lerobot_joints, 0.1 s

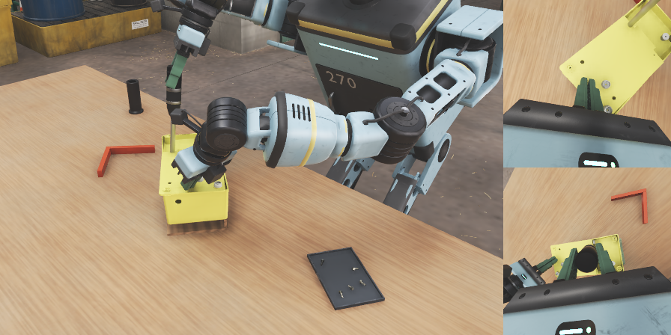R joints 143 37 -91 105 -98 94 -78, 566 -181 277, 45 -14 -89, -55 -82 -15, 33. L joints 110 8 -66 51 -86 77 -52, 657 -20 126, 0 -58 -82, -100 0 0, 2. Torso joints 340. Base. Camera 1160 668 656, -61 -61 -51, -71 70 0
{"right_j1.pos": 142.9, "right_j2.pos": 36.9, "right_j3.pos": -91.0, "right_j4.pos": 104.8, "right_j5.pos": -97.8, "right_j6.pos": 94.2, "right_j7.pos": -77.9, "right_grip.pos": 30, "left_j1.pos": 109.9, "left_j2.pos": 7.8, "left_j3.pos": -65.7, "left_j4.pos": 51.3, "left_j5.pos": -86.1, "left_j6.pos": 77.1, "left_j7.pos": -52.2, "left_grip.pos": 2, "t1.pos": 339.7, "forward.pos": 0.0, "left.pos": 0.0, "turn_left.pos": 0.0}

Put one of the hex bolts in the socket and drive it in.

{"right_j1.pos": 142.6, "right_j2.pos": 37.7, "right_j3.pos": -90.8, "right_j4.pos": 105.1, "right_j5.pos": -97.6, "right_j6.pos": 93.8, "right_j7.pos": -78.0, "right_grip.pos": 21, "left_j1.pos": 109.1, "left_j2.pos": 6.9, "left_j3.pos": -66.7, "left_j4.pos": 49.6, "left_j5.pos": -87.0, "left_j6.pos": 76.7, "left_j7.pos": -52.9, "left_grip.pos": 6, "t1.pos": 339.1, "forward.pos": 0.0, "left.pos": 0.1, "turn_left.pos": 0.0}
